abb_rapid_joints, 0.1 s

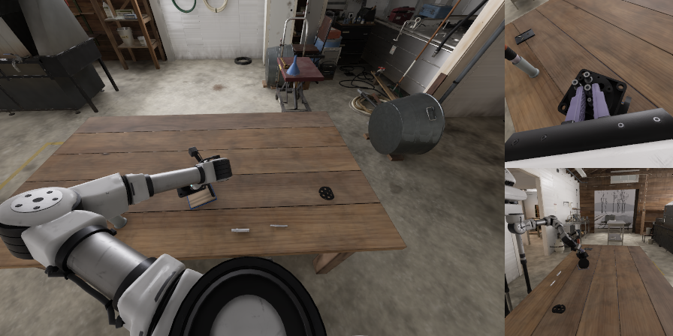R joints -69 97 112 124 143 93 58, 711 225 923, 41 67 -62, 86 -52 1, 13. Torso joints 690. Base. Camera 249 -4 1479, 67 -3 -75, -5 -100 0
MoveAbsJ [-69.5,97.1,112.0,123.8,143.0,92.8,58.0], vmax, fine, tool0;
g_MoveTo 13.2;
Set_torso [689.9];
Set_base [0.0,0.0,0.0];

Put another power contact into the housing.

MoveAbsJ [-69.5,97.5,111.5,124.1,142.4,93.0,58.2], vmax, fine, tool0;
g_MoveTo 24.2;
Set_base [0.0,0.2,0.0];
